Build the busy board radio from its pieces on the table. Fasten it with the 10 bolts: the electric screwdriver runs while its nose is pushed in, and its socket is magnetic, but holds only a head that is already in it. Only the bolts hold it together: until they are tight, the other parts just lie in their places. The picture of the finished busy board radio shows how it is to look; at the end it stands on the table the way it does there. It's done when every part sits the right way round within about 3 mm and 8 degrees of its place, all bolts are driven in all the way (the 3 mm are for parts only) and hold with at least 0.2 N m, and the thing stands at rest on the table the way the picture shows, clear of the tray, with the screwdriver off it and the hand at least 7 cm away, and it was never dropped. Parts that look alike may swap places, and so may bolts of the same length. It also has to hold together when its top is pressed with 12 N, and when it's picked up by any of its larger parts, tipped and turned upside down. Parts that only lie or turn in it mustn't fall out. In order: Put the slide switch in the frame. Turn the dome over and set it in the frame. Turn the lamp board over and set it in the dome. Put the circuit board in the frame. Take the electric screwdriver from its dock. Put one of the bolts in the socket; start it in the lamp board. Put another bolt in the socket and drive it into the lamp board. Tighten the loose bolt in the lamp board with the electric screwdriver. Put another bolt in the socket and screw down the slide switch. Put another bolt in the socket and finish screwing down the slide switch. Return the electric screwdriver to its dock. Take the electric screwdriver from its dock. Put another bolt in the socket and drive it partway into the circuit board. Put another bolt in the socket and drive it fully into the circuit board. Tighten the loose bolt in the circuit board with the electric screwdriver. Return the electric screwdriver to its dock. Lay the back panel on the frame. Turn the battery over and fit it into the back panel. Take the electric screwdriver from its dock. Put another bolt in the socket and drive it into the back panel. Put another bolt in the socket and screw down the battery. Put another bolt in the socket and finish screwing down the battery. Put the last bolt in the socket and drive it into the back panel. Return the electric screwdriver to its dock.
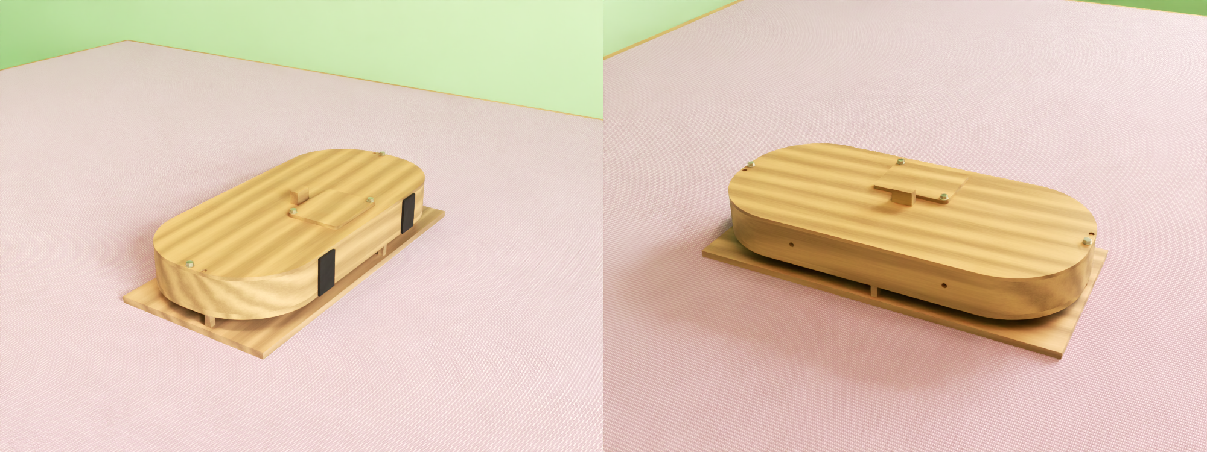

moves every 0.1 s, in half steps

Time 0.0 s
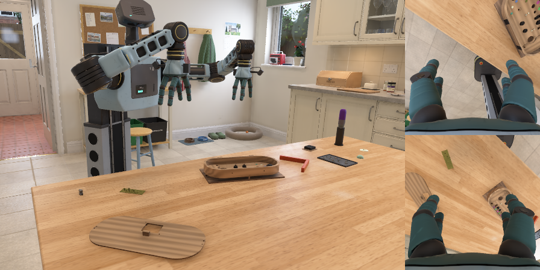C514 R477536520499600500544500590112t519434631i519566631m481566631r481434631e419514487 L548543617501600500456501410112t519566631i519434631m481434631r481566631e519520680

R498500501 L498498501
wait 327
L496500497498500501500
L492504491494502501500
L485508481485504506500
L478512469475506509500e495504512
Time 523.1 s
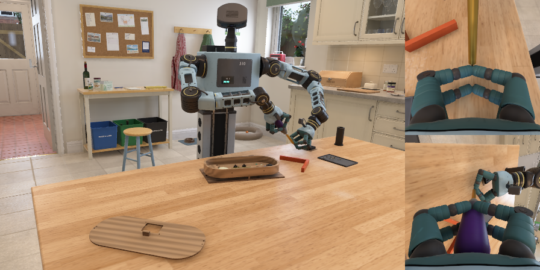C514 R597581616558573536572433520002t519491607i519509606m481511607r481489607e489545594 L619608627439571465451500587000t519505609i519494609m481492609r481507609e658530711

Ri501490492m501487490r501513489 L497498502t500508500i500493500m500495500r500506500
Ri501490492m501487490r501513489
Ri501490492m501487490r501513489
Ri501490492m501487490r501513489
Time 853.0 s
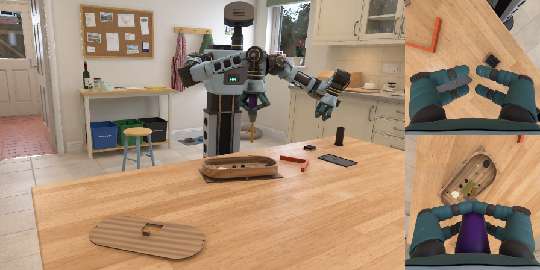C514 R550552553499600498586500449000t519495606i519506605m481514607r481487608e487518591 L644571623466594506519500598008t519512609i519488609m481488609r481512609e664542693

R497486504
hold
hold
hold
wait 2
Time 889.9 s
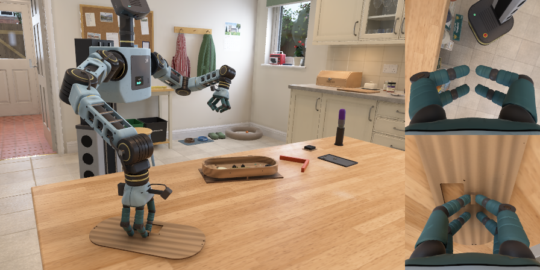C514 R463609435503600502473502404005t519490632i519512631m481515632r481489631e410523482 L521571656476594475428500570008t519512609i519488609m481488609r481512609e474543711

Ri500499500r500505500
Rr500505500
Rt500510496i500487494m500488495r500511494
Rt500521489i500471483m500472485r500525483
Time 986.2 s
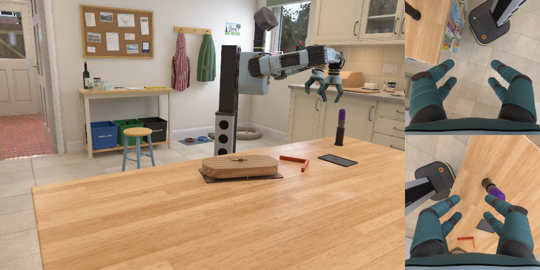C514 R677553680501600501585500448042t519471631i519529631m481529631r481471631e629496618 L681552759477594474427500568063t518539631i519461631m481461631r481539631e637524818

hold
hold
hold
hold
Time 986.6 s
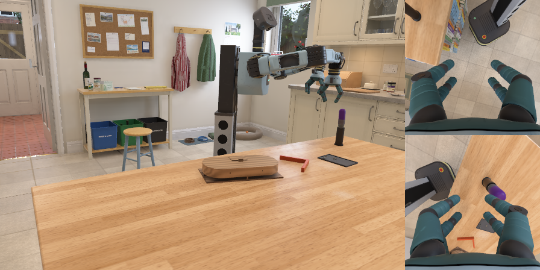C514 R677553680500600501585500448042t519471631i519529631m481529631r481471631e629497619 L682552759476594474427500568063t518539631i519461631m481461631r481539631e637524817

hold
hold
hold
hold
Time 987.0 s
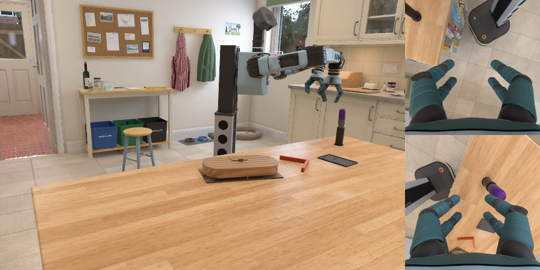C514 R677553680501600501585500448042t519471631i519529631m481529631r481471631e629497619 L681552759477594475427500568063t518539631i519461631m481461631r481539631e637524817

hold
hold
hold
Rt500498500i500501500m500502500r500498500
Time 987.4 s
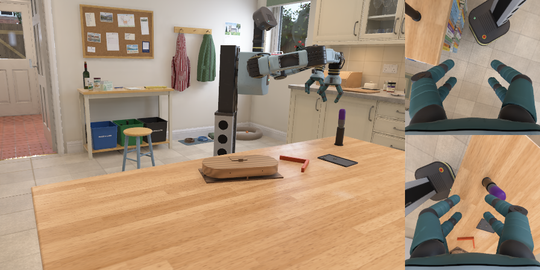C514 R677553680501600501585500448042t519471631i519529631m481529631r481471631e629497619 L682552759477594475427500568063t518539631i519461631m481461631r481539631e637524817

Rt500490502i500510502m500510502r500490502
Rt500477502i500523502m500523502r500477502
Rt500471501i500532501m500532501r500468501
Rt500473498i500529498m500529498r500471498
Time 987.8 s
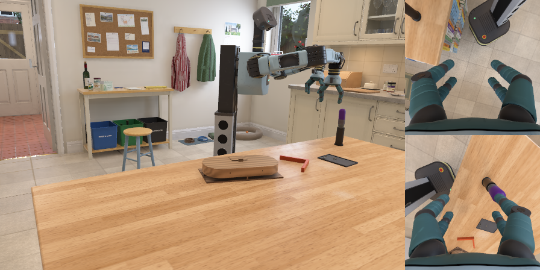C514 R677553680501600501585500448089t519447634i519552634m481552634r481448634e629497619 L682552759477594475427500568063t518539631i519461631m481461631r481539631e637524817

Rt500483497
hold
Rr500496499
hold
Rt500503500i500497500m500497500r500504500
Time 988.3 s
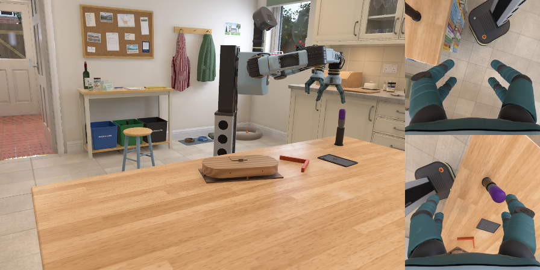C514 R677553680501600501585500448112t519435631i519565631m481565631r481434631e629497619 L682552759477594475427500568063t518539631i519461631m481461631r481539631e637524817

R503500494500498500500t500513500i500488500m500488500r500512500
R510500490500494500500r500512500
R528498480500486500500t500512500i500489500m500489500r500511500
R543498471500480500500t500512499i500490500m500490500r500511500
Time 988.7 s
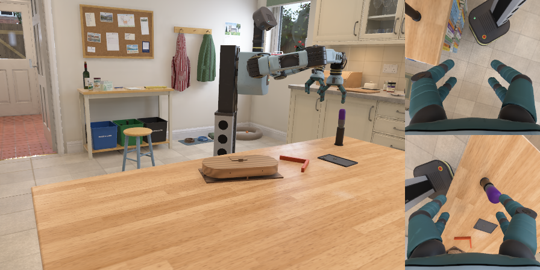C514 R679553678500600501587500451090t519447631i519554632m481554632r481446631e629497619 L681552759477594475427500568063t518539631i519461631m481461631r481539631e637524817

R554498465500476500500t500512493i500489498m500489499r500511498
R556500461500474500500t500513488i500489494m500489495r500511494
R548500466499478498500t500506491i500489488m500489489r500512487
R535500473501482497500t500505492i500494491m500494491r500506491
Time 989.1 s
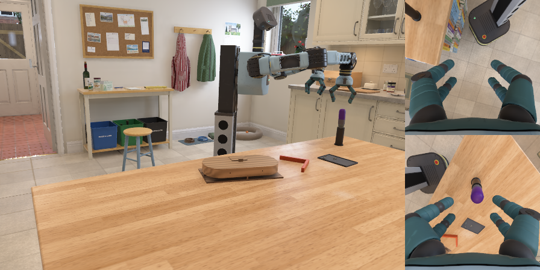C514 R689553672499600501593501464063t519462621i519541627m481542628r481459627e631499622 L682552759477594475427500568063t518539631i519461631m481461631r481539631e637524817

R519498485i500495492m500495492r500505492
Rt500501499i500499500m500499500r500501500
Rt500506498i500490498m500490498r500509498
R499500498t500511497i500483496m500482496r500517496
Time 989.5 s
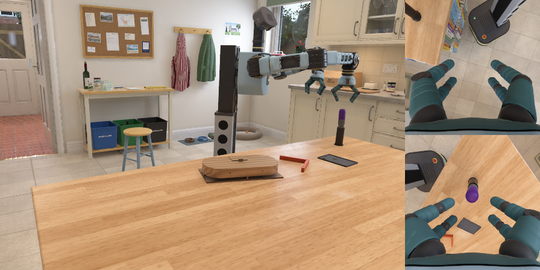C514 R691553671500600501595500468052t519466618i519534621m481534622r481466621e631500622 L681552759477594475427500568063t518539631i519461631m481461631r481539631e637524817

Rt500514495i500479493m500479493r500520493
Rt500496501i500504498m500504497r500496498
Ri500511500m500511499
Ri500514501
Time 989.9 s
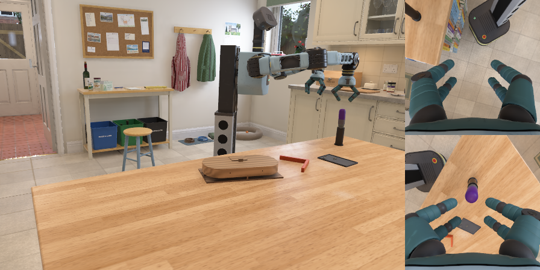C514 R692553671501600501595500468048t519467618i519531618m481531618r481469618e631500622 L682552759477594475427500568063t518539631i519461631m481461631r481539631e637524817

R496504497
R496514497
R496530497497500499500
R496546497
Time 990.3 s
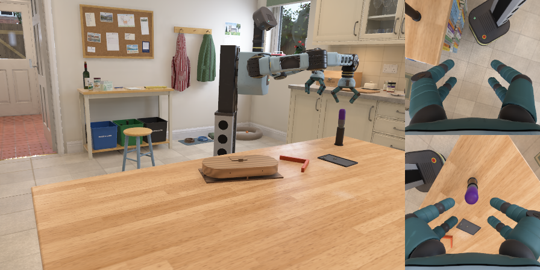C514 R691557670501600500595499468054t519465618i519535618m481535618r481465618e631501622 L681552759477594475427500568063t518539631i519461631m481461631r481539631e637524817

R497558499e504520503
R497562499499500498500
R497562502
R497560502
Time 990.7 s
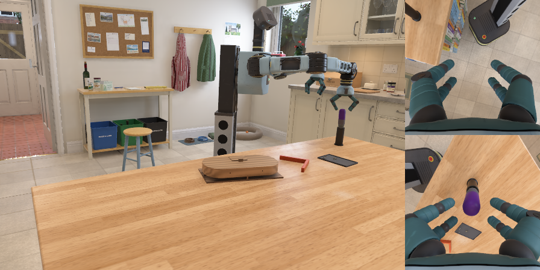C514 R691567671501600500595499468054t519465618i519535618m481535618r481465618e632504622 L681552759477594475427500568063t518539631i519461631m481461631r481539631e637524817

R497560502
R497560502
R496556500
R496546497
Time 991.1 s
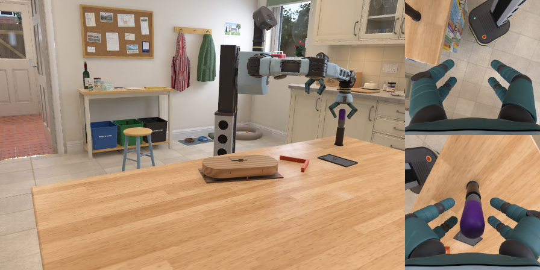C514 R691578671501600500595499468054t519465618i519535618m481535618r481465618e632510623 L682552759477594475427500568063t518539631i519461631m481461631r481539631e637524817

R498532497
R499520498
R497510499
hold
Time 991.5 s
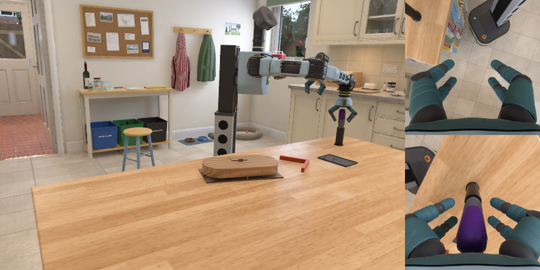C514 R691581671501600500595499468054t519465618i519535618m481535618r481465618e632512624 L682552759477594475427500568063t518539631i519461631m481461631r481539631e637524817

hold
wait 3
R499500498
R497504499
R497506499
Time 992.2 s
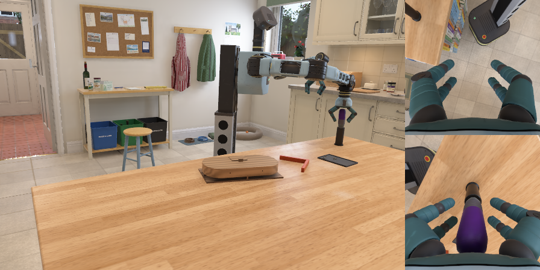C514 R691582671501600500595499468054t519465618i519535618m481535618r481465618e632512623 L682552759477594475427500568063t518539631i519461631m481461631r481539631e637524817

R497508499
R497510499
R496510497
R495510496
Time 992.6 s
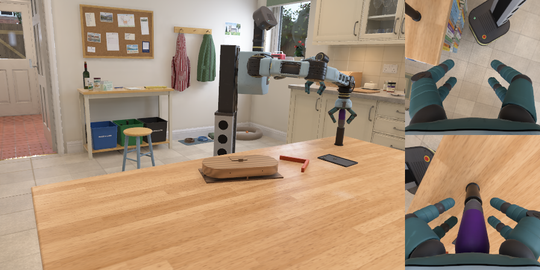C514 R691584671501600500595499468054t519465618i519535618m481535618r481465618e632513624 L682552759477594475427500568063t518539631i519461631m481461631r481539631e637524817

R497508495e501498502
R497508495
R496508497
R497498499
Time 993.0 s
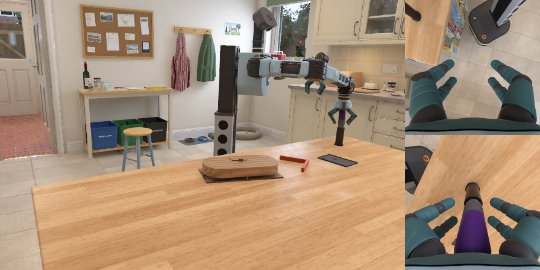C514 R691585671502600500595498468054t519465618i519535618m481535618r481465618e632513624 L681552759477594474427500568063t518539631i519461631m481461631r481539631e637525817

R497498499
hold
hold
hold
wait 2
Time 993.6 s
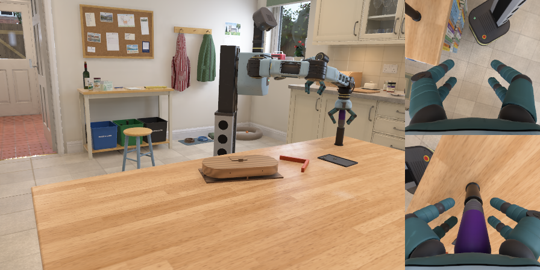C514 R691584671501600500595499468054t519465618i519535618m481535618r481465618e632513624 L681552759477594475427500568063t518539631i519461631m481461631r481539631e637525817

Rt500507494i500493494m500493494r500507494
hold
Rt500506495
Rt500504496i500496496m500496496r500504496
Ri500497497
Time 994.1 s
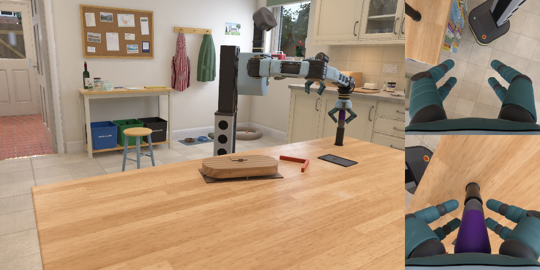C514 R691584671501600500595499468038t519473611i519527612m481527612r481473612e632513624 L681552759477594475427500568063t518539631i519461631m481461631r481539631e637525817

Rt500503497m500497497r500503497
Rt500503498i500497498m500497498r500503498
Rt500504499i500496499m500497499r500504499
Rt500505500i500496499m500496499r500504499
Rt500505500i500496499m500496499r500505499
Rt500505500i500495500m500495500r500505500
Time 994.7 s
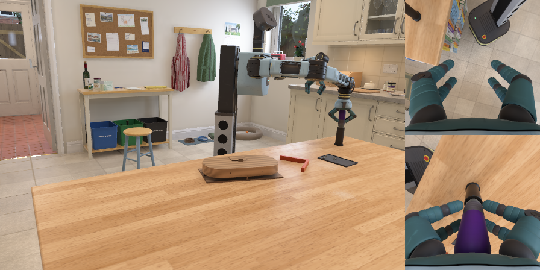C514 R691584671501600500595499468026t519480609i519522609m481522609r481479609e632513624 L681552759477594475427500568063t518539631i519461631m481461631r481539631e637525817

Rt500505500i500495500m500495500r500505500
Rt500505500i500495500m500495500r500505500
Rt500505500i500495500m500495500r500505500
Rt500505500i500495500m500495500r500505500
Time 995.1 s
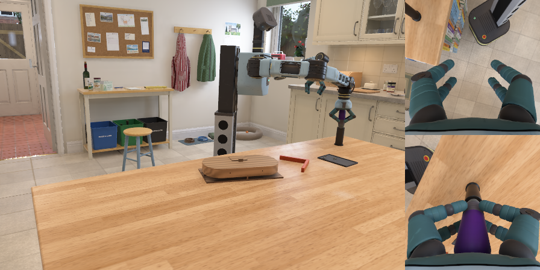C514 R691584671501600500595499468014t519486609i519516609m481517609r481484609e632513624 L682552759477594475427500568063t518539631i519461631m481461631r481539631e637525817

Rt500505500i500495500m500500499r500505500
R496500497t500501499i500498499m500498499r500501499
Rt500505496i500492494m500490494r500508494
Rt500509492i500485488m500483488r500514488
Rt500511491i500482485m500481485r500517486
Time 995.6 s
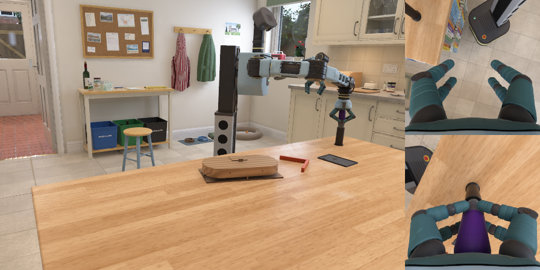C514 R691584671501600500595499468008t519489608i519513608m481515609r481487608e632513623 L682552759477594475427500568063t518539631i519461631m481461631r481539631e637525817

Ri500484487m500483486
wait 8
R497496499
R499490498
R498482497
R498470497
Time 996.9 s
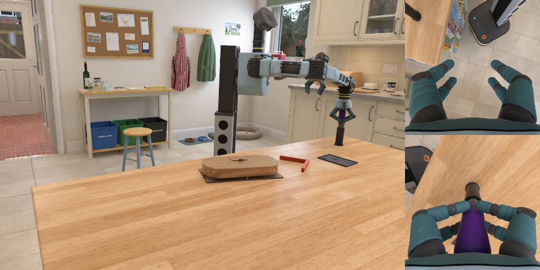C514 R691584670501600500595499468007t519489608i519512608m481514609r481487608e632512623 L682552759477594475427500568063t518539631i519461631m481461631r481539631e637525817

R497454502
R497440504
R497426504
R497420502
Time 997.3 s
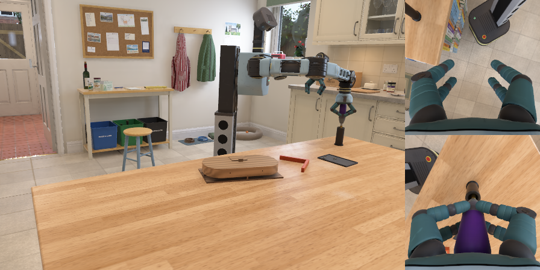C514 R691576671501600500595499468007t519489608i519512608m481514609r481487608e632509623 L682552759477594475427500568063t518539631i519461631m481461631r481539631e637525817

R498416501
R497418499
R496426497
R496438497e498470505
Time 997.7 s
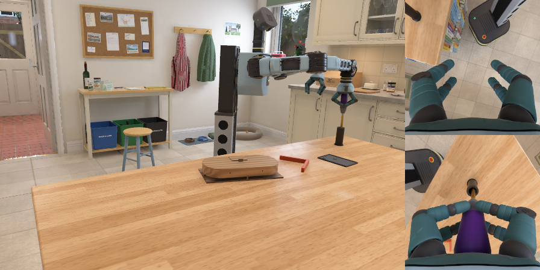C514 R691563671502600500595498468007t519489608i519512608m481514609r481487608e631503622 L682552759477594475427500568063t518539631i519461631m481461631r481539631e637525817

R496456497
R496470497
hold
hold
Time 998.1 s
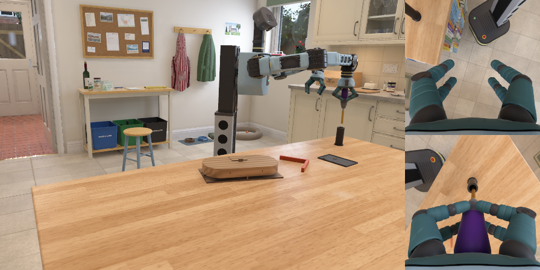C514 R691556671501600500595499468007t519489608i519512608m481514609r481487608e631500623 L682552759477594475427500568063t518539631i519461631m481461631r481539631e637525817

hold
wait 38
R496494497
R496490497
R498484497
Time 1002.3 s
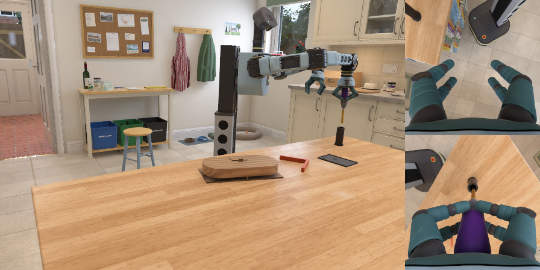C514 R691555671501600500595499468007t519489608i519512608m481514609r481487608e631500622 L682552759477594475427500568063t518539631i519461631m481461631r481539631e637525817

R499480498
R499478498
R497480499
R497484499
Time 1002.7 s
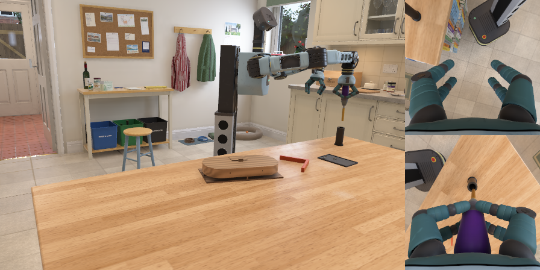C514 R691552671501600500595499468007t519489608i519512608m481514609r481487608e631499623 L682552759477594475427500568063t518539631i519461631m481461631r481539631e637525817

hold
R497494499
hold
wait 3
B499499494
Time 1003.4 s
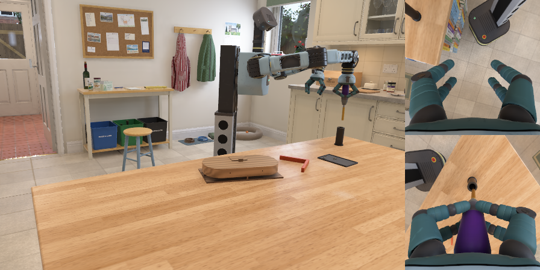C514 R691551671501600500595499468007t519489608i519512608m481514609r481487608e631498623 L682552759477594475427500568063t518539631i519461631m481461631r481539631e637525817

B498497482
B497495467
B496493453
B494491440
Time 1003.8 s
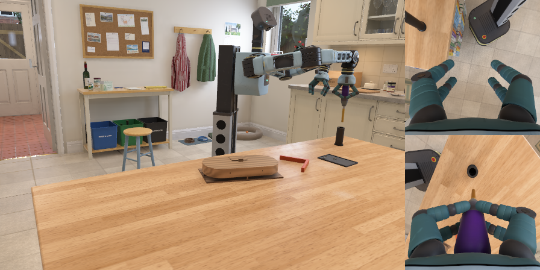C514 R685551656501600499591499458007t519489608i519512608m481514609r481487608e622498616 L684552745474594477434500576063t518539631i519461631m481461631r481539631e644525809

B493489431
B493488426
B492488425
B492489426
